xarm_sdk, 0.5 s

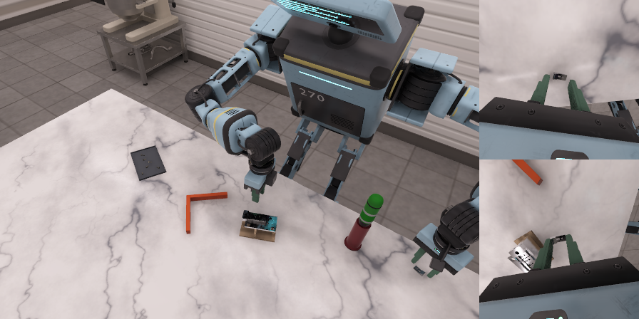R 484 -22 66, 0 0 -100, -99 -13 0, 27. L 400 454 27, 0 -1 -100, -36 -93 1, 37. Base. Camera 990 261 798, -58 -40 -71, -58 81 1
right.set_servo_cartesian([484.4, -21.5, 65.5, 179.8, -0.2, -82.7])
right.set_gripper_position(208)
left.set_servo_cartesian([400.4, 454.3, 26.6, 179.7, -0.3, -20.9])
left.set_gripper_position(285)
base.move(0.0, 0.0, 0.0)

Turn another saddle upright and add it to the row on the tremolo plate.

right.set_servo_cartesian([530.7, 51.0, 93.8, 180.0, 0.1, -66.8])
right.set_gripper_position(3)
left.set_servo_cartesian([400.4, 454.4, 26.5, 179.7, -0.3, -20.9])
